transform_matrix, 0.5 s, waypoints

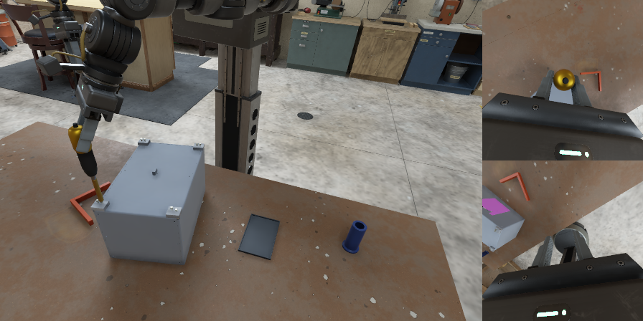R 469 -333 358, 11 21 -97, -19 -96 -23, 39. L 799 164 369, 41 -22 -88, -47 -88 0, 34. Base. Camera 1058 660 678, -72 -38 -58, -50 87 5
right matrix: 0.976 -0.191 0.106 0.469 -0.210 -0.955 0.208 -0.333 0.061 -0.226 -0.972 0.358; gripper: 0.039
left matrix: 0.779 -0.472 0.413 0.799 -0.419 -0.881 -0.219 0.164 0.467 -0.002 -0.884 0.369; gripper: 0.034
base: 0.000 0.000 0.000

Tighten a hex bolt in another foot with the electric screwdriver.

right matrix: 0.976 -0.191 0.106 0.469 -0.210 -0.955 0.208 -0.333 0.061 -0.225 -0.972 0.358
left matrix: 0.780 -0.473 0.411 0.798 -0.419 -0.881 -0.219 0.164 0.466 -0.001 -0.885 0.370; gripper: 0.000
